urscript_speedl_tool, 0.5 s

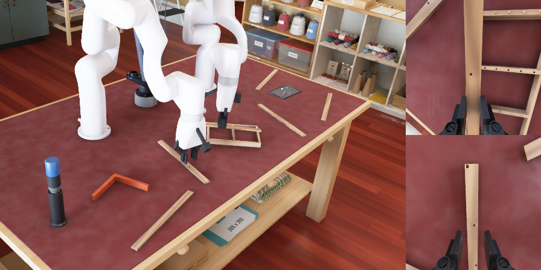R 18 862 1327, 1 100 0, -81 1 -58, 34. L 138 821 1519, -4 98 -17, -3 17 99, 20. Camera 915, 4 51 86, 100 -8 0

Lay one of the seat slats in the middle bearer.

speedl(in_tool([0.000, 0.000, 0.000, 0.00, 0.00, 0.00]), a=5) # right
rq_move(158) # right
speedl(in_tool([-0.003, 0.001, 0.062, 0.07, -0.05, 0.07]), a=5) # left
rq_move(210) # left
